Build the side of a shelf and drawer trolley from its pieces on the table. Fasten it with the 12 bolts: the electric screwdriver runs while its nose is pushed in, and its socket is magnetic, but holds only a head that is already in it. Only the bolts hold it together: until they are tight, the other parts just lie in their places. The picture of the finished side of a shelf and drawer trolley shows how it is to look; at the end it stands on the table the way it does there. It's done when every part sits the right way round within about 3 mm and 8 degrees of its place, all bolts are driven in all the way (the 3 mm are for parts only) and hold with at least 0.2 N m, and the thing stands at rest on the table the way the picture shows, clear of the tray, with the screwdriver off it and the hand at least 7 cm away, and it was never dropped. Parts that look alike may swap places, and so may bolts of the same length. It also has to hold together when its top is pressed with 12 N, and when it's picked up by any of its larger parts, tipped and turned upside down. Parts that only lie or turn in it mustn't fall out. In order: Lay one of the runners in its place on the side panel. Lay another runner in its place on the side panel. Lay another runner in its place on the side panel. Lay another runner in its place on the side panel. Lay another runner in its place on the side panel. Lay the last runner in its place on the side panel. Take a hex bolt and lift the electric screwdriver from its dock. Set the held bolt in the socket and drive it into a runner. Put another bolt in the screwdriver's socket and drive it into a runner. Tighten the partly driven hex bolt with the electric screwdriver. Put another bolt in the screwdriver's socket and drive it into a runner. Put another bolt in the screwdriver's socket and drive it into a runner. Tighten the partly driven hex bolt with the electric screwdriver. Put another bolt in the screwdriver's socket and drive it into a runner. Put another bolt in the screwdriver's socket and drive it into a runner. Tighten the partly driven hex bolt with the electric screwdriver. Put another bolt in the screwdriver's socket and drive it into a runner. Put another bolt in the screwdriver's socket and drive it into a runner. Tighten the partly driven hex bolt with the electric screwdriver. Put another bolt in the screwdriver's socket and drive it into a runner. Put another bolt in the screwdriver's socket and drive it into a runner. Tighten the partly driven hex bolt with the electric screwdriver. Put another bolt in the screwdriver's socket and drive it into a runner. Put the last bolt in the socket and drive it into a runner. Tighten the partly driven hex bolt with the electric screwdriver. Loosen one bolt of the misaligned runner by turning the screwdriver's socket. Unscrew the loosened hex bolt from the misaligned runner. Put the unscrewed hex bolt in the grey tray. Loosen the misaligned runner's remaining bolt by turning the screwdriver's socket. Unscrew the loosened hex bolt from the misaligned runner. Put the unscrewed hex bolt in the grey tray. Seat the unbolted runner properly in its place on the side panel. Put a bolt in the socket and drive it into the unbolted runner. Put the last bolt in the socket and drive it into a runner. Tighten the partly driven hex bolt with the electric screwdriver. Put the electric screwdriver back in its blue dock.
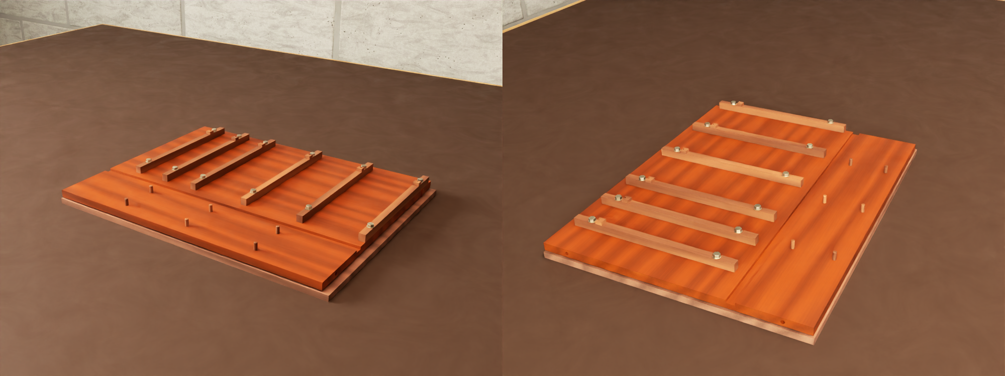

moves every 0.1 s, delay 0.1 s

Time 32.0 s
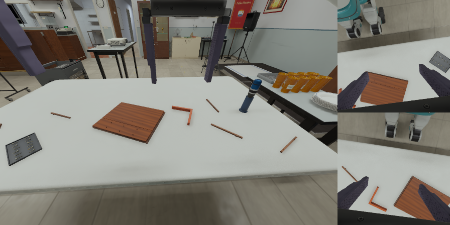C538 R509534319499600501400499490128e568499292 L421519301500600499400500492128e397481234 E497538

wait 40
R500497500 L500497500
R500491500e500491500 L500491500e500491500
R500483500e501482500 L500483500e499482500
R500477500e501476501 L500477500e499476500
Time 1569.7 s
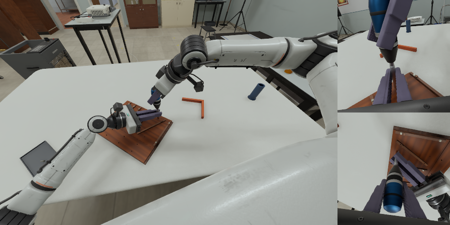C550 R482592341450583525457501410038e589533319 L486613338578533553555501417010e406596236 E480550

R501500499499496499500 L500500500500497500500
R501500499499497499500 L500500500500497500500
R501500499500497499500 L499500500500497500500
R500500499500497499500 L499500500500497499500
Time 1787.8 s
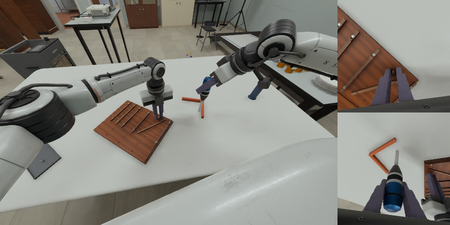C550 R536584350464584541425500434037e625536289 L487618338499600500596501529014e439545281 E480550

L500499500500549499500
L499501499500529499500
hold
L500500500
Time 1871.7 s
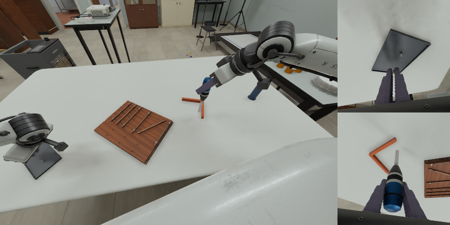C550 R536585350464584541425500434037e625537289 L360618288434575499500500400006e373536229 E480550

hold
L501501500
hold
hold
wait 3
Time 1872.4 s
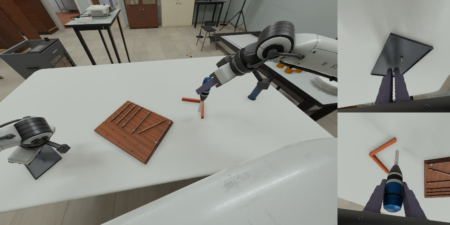C550 R536585350464584541425500434037e625537289 L360621288434575500500500400006e374538230 E480550

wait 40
L500501500
L500504500500501500515
L500504501500501500506
hold
hold
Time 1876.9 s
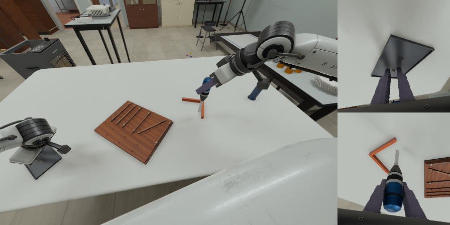C550 R536585350464584541425500434037e625537289 L360622288434575500500500400021e374539230 E480550

hold
hold
hold
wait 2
L500496500
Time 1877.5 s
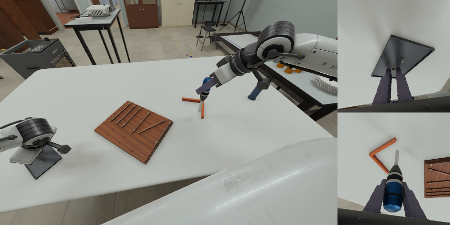C550 R536585350464584541425500434037e625537289 L360622288434575500499500400012e374539230 E480550

L500490500500500499500
L499489500500500496500
L497494500500500492500
L495498499499499488500e496493486
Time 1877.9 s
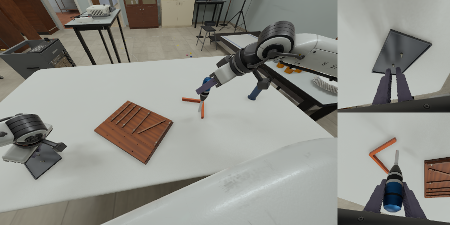C550 R536585350464584541425500434037e625537289 L359618288437578500499500400012e373537228 E480550

Re500498500 L494498499499499486500
L494498500500500484500
L494498500500500483500
L494498500500500484500
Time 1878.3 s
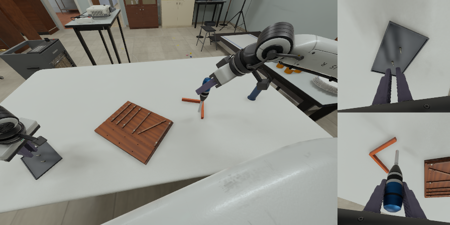C550 R536586350464584541425500434037e625537289 L356618288456590500500500400012e371534221 E480550

L495497500500500486500
L496498499500500489500
L498499500501500493500
L499500500500500496500
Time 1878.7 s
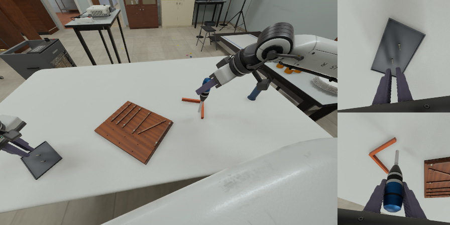C550 R536586350464584541425500434037e625537289 L354617288474597500500500400012e370535216 E480550

hold
hold
hold
hold
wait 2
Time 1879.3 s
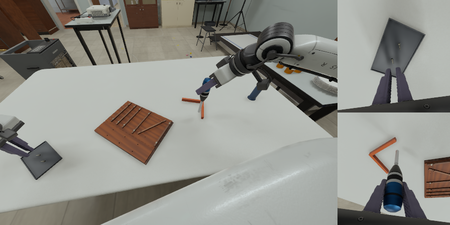C550 R536586350464584541425500434037e625537289 L354617288477597500500500400012e370535216 E480550

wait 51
L500496500
L502488500
L507483501499504500500
L516485504498510499500
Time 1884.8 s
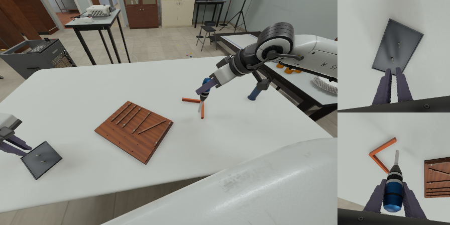C550 R536586350464584541425500434037e625537289 L354614288477597500499500400012e370534216 E480550

L524490506497514498504
L528496508496516498500
L529500508496517499500
L530502508496518499500
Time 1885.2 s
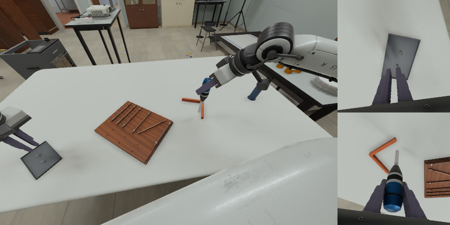C550 R536586350464584541425500434037e625537289 L365610292479598500477495403012e371533218 E480550

L530501509496518498503
L531499509496517498500e505495516
L530499508496517498500
L530499508496518498500
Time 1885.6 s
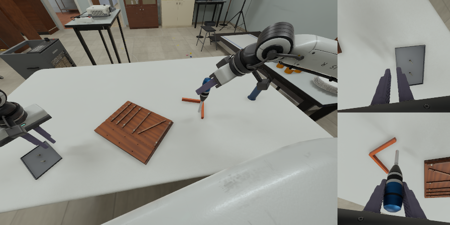C550 R536586350464584541425500434037e625537289 L378610296481598500452491413015e372531224 E480550

L530499508497518498500
L530499509497517498500
L530499509497517498500
L530500508497518498505e508496517
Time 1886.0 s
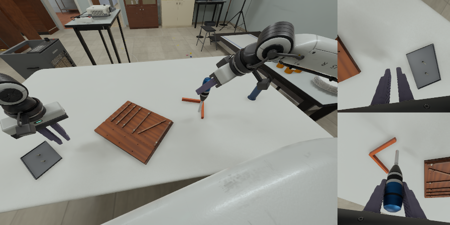C550 R536586350464584541425500434037e625537289 L391610301484599499430488430015e375531232 E480550

L530500507497518498503
L530499508497518498500
L530499508497518498504
L530500507498517498500
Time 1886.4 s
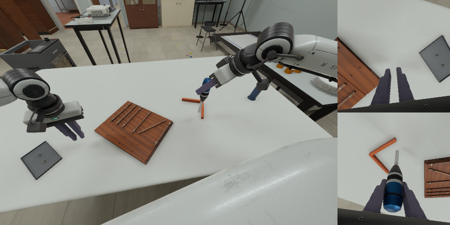C550 R536586350464584541425500434037e625537289 L405610305486599499413487453018e378530240 E480550

L530500507498518498500
L531499508498518498500
L531499508498517498500e514497518
L531500508498518498500
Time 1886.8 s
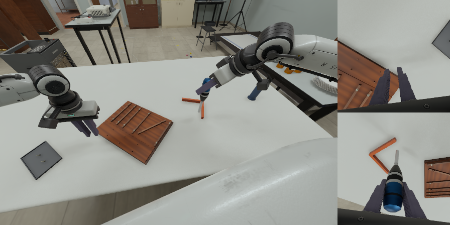C550 R536586350464584541425500434037e625537289 L419609309489599499403489479019e383530247 E480550

L530500508498518498500
L531501508498518498500
L532500508499518498503
L531500508499518498500
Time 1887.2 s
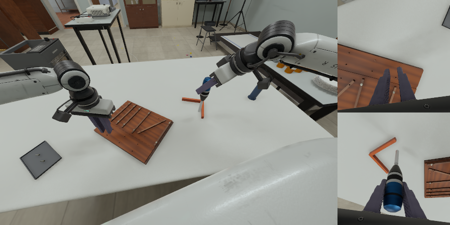C550 R536585350464584541425500434037e625537289 L433609313491600498401491507019e390530256 E480550

L530500507499518498500e517500516
L530500508499518498500
L529500509499518498504
L529501509499517498500
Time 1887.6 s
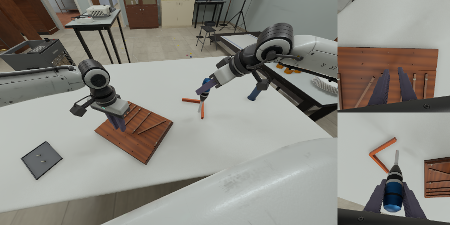C550 R536586350464584541425500434037e625537289 L447610317493600499406494535023e397531263 E480550

L530500508500517498500
L531500508500518498500
L530500508500518498500e522501513
L530500508499518498500
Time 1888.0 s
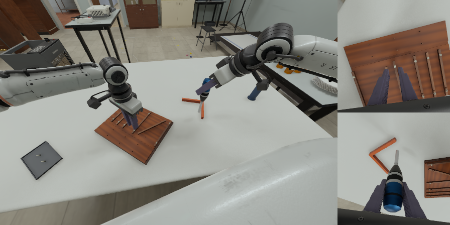C550 R536586350464584541425500434037e625537289 L460610321496600499419497559023e406533270 E480550

L530499509500518498503
L530500509500518498500
L527504508500516499500
L521512506501512499500
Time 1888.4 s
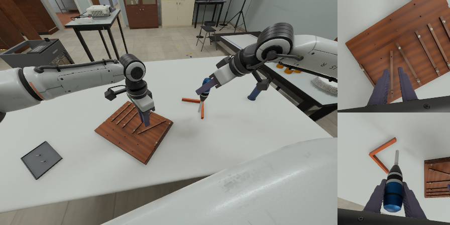C550 R536586350464584541425500434037e625537289 L474610326498600498439500579025e417535275 E480550

L514516504501508499500
L507517501500504499500
L502514500
hold
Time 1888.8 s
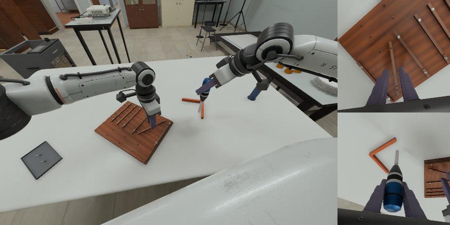C550 R536586350464584541425500434037e625537289 L479617327499600498447501585026e423539278 E480550

L500501500501500500500
hold
hold
hold
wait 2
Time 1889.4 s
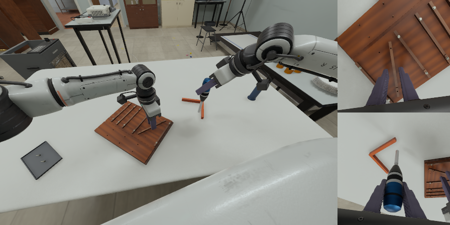C550 R536586350464584541425500434037e625537289 L479618327499600499447500585026e423540278 E480550

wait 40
L500502500
L499505501e501499500
Re500500500 L499507501500501500500
L500508500
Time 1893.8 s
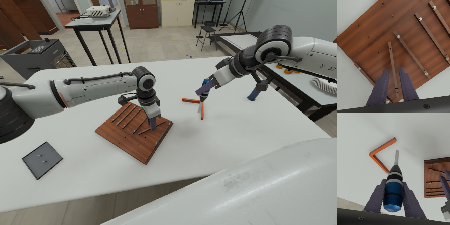C550 R536587350464584541425500434037e625537289 L479621327499600499448500585026e423541278 E480550

L500507500
hold
hold
L500500500500500500474
hold
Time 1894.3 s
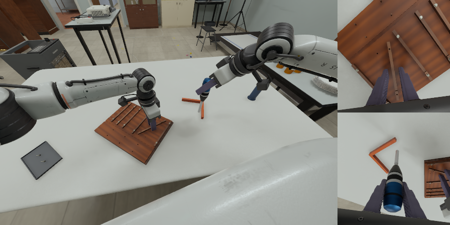C550 R536586350464584541425500434037e625537289 L479622327499600499448500586026e423542278 E480550

hold
hold
hold
hold
hold
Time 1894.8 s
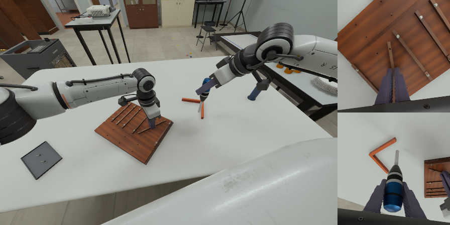C550 R536586350464584541425500434037e625537289 L479622327499600499448500586006e423542278 E480550

L500498500
L500496500
L500493499
L500492499e500492500
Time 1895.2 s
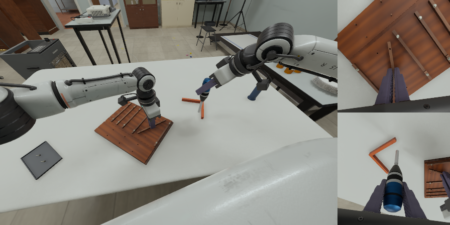C550 R536586350464584541425500434037e625537289 L479620327499600499448500586005e423541278 E480550

Re500500500 L500494500
Le501498500
Re500505500
L500499500e500498500
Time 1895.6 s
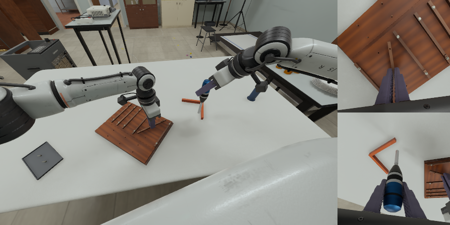C550 R536588350464583541425500434037e625538288 L479620327499600499448500586005e423542277 E480550

hold
hold
hold
hold
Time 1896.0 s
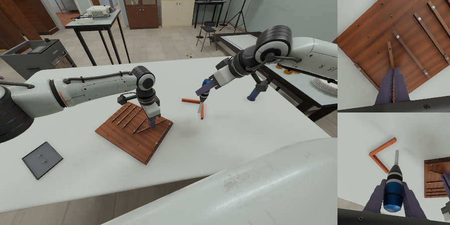C550 R536587350464584541425500434037e625537289 L479620327499600499448500586005e423541278 E480550

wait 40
L500495500
L500488500
L500484499500496500500
L500484499500491500500
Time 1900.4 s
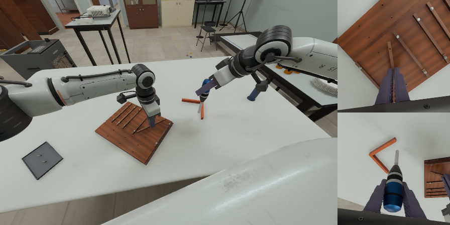C550 R536587350464584541425500434037e625537289 L479617327499600499448500586005e423539278 E480550

L500489500500487500500
L500496500500485500500
L500500499500484500500
L501502499500484501500
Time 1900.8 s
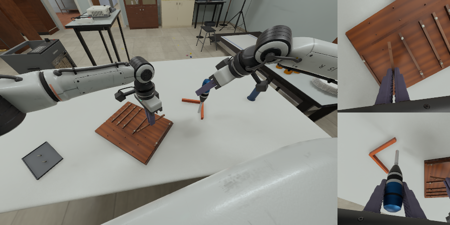C550 R536587350464584541425500434037e625537289 L479613327499600499433500575005e422537277 E480550

L501502499500484501500
L500503499500484500500e500498500
L499507499500487500500
L499514499500491500500
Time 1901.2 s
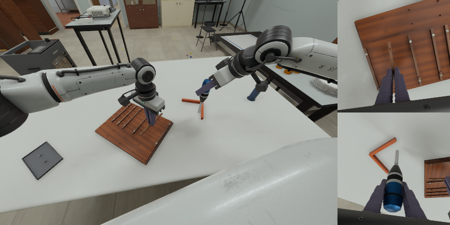C550 R536588350464584541425500434037e625537289 L479614327499600499417499556005e423538277 E480550

L500518499501495500500
L500517500501498500500
L500511500500499500500
L500505500
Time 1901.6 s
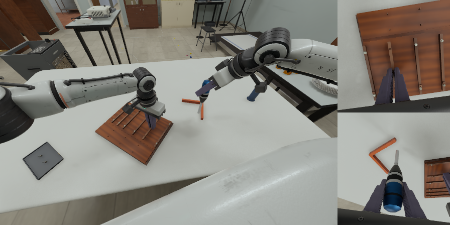C550 R536588350464584541425500434037e625537289 L478621327498600499412499548005e423541278 E480550

hold
hold
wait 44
L500501500
L500502501
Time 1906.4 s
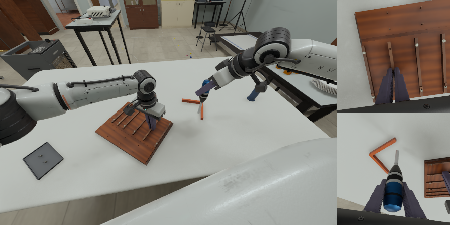C550 R536588350464584541425500434037e625537289 L478622327499600499412499547005e423542278 E480550

L500502501
L500502500
L500502500501500501500
L500502500
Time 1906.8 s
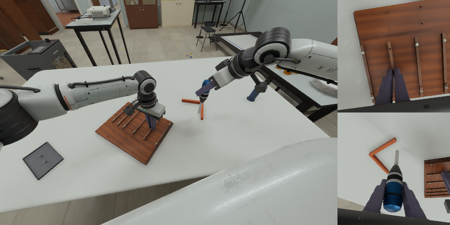C550 R536588350464584541425500434037e625537289 L478623327499600499412499547005e423543278 E480550

L501501499500501500500
hold
hold
L500501500
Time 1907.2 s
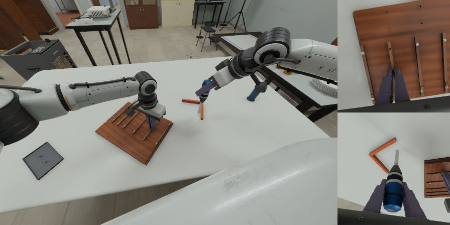C550 R536588350464584541425500434037e625537289 L479624327498600500412498548005e424543278 E480550

hold
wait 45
L500501500500500500514
hold
hold
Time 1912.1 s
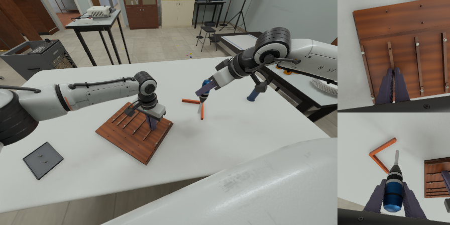C550 R536588350464584541425500434037e625537289 L479624327498600500412498548005e423543278 E480550

hold
L500500500
R495498498500499500500 L500494500
R487496495500498500500 L499486500
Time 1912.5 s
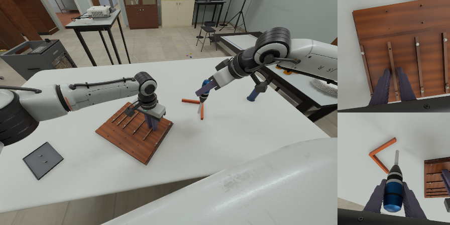C550 R536588350464584541425500434037e625537289 L479624327498600500412498548019e423543278 E480550

R476493491500496500500 L497477499500498500500
R466489487501494500500 L493472497500496500500e492482498
R458488483500492500500e478497528 L484478495500492500500
R453487482500491500500 L474492491500486500503e475492490
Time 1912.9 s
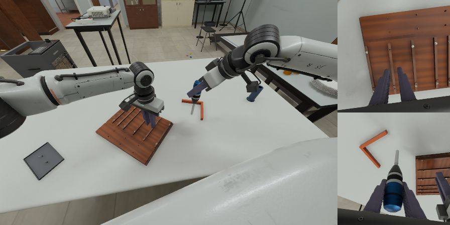C550 R523586345461583539430501428037e620537295 L476614326498600500410498544019e421539277 E480550

R452487482500491500500 L467501488499482499500
R452485481500491501500 L464500488500481499500
R452486479500491501500 L465502486500481500500
R451485478500491501500 L467502486500482500495
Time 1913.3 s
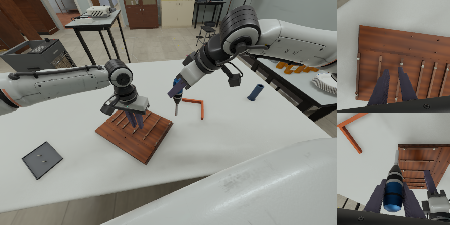C550 R502578336456584533441500419037e606533309 L461612321499600500402499518022e408535271 E480550

R452485478500491501500e458486523 L467502486500482500500e473496482
R453485479501491501500 L466501487499481500494
R453486481501491501500 L465501488499481500504
R451487480500491500500 L465502488500482500500
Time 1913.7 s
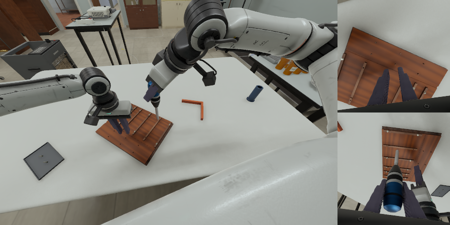C550 R481574327451583527453501412037e587529319 L446614314499600500401499489016e396535262 E480550

R450486480500491500500e452487509 L465501488500482500500
R451487481500492501500 L465501487500482500500e479498476
R454488482500492501500 L466502487500482500500
R456488482501492501500 L466502488500482500500
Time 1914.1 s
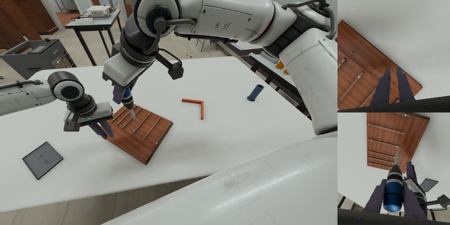C550 R459568318449583520464500407037e566523323 L430614308500600500408500462016e386535251 E480550

R464491485500493501500 L466502488499482500503
R476493490500495501500 L466501488499481500500
R488495495 L467501488500481500495
R496497498 L466501488500482500500e488498475
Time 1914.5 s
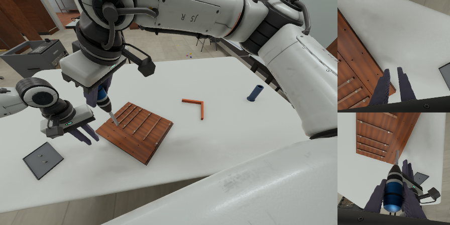C550 R445565312447583515473500404037e551521323 L415615302500600500422500437019e378535240 E480550

L466501488500482500500
L466501489500482500504
L465501489500482500500
L465502488500481500500
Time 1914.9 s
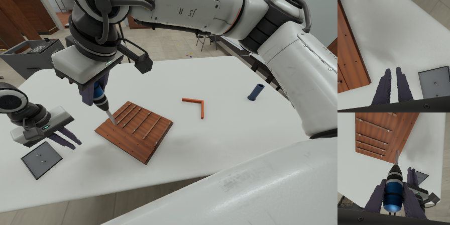C550 R445563311446583515473500404037e549520322 L400614296501600500443501418013e373534228 E480550

R500500500 L467502488500481500500
L468501488500482500500
L467500488499482501503e496498483
L465500488499482501500
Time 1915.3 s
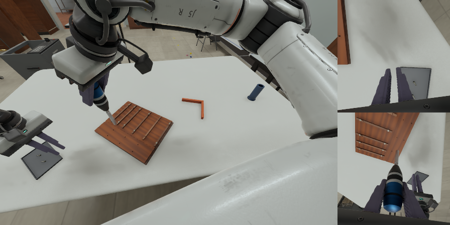C550 R445563311446583515473500404037e549520322 L385615290501600501469501405013e371536218 E480550

L465501488500482500500
L467501488500482500495
L472505490500484500500
L478513492500487500500
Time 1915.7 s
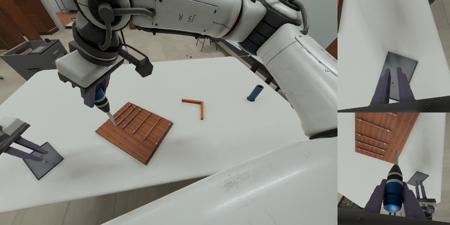C550 R445565311446583515473500404037e550521323 L370617284501600500496500400016e370537211 E480550

L485518495500492501500
L493518498500497501500
L498513500
hold
